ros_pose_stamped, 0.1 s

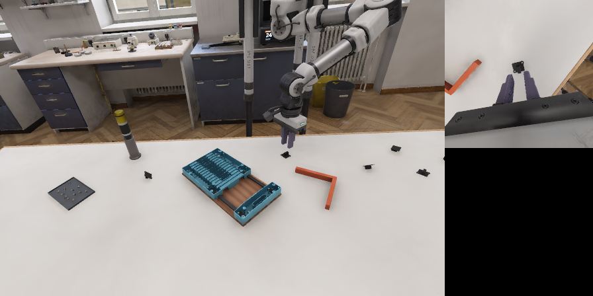R 636 -35 59, 0 0 -100, -82 -57 0, 22. Base. Camera 1367 -194 573, -81 -9 -58, -5 100 -8
pose: {position: {x: 0.6355, y: -0.0353, z: 0.0587}, orientation: {x: 0.886, y: -0.464, z: -0.001, w: 0.001}}
gripper: {position: 0.0216}
base: {forward: 0.0000, left: 0.0000, turn_left: 0.000}

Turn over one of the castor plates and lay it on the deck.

pose: {position: {x: 0.6355, y: -0.0353, z: 0.0557}, orientation: {x: 0.886, y: -0.464, z: -0.001, w: 0.001}}
